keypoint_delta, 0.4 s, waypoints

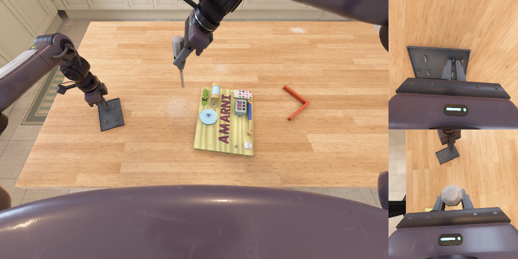R -49 368 443, -57 82 0, 0 0 100, 34. L -383 618 439, 0 100 0, -31 0 95, 9. Base. Head 0 62. Camera 640, 0 89 46, 100 0 0

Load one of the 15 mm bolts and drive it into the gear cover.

R500499500500500534500500465 L499506498499500504502500496 B500500500 E500499
